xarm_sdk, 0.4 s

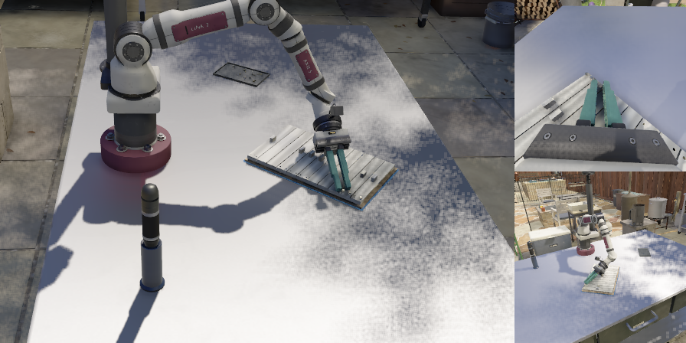R 475 -189 33, 10 -87 -48, -99 -6 -10, 11. Camera 69 -1439 925, 13 82 -56, 99 -12 7
arm.set_servo_cartesian([474.8, -188.7, 33.4, -168.4, -60.8, -96.5])
arm.set_gripper_position(114)

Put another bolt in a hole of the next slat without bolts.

arm.set_servo_cartesian([474.9, -183.4, 47.3, -168.1, -60.6, -96.8])
